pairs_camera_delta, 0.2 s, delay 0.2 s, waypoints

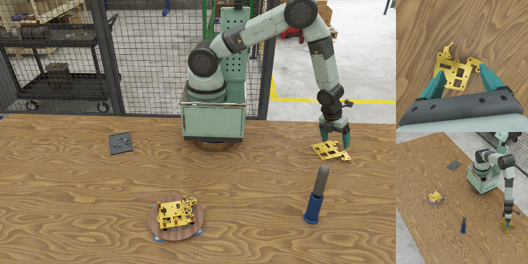R 558 38 1224, 33 79 52, 60 25 -76, 80. Camera 806, -3 -82 -57

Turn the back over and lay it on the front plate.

position x=-10 y=-7 z=+19 rotation rx=+8.6 ry=+14.5 rz=+4.5
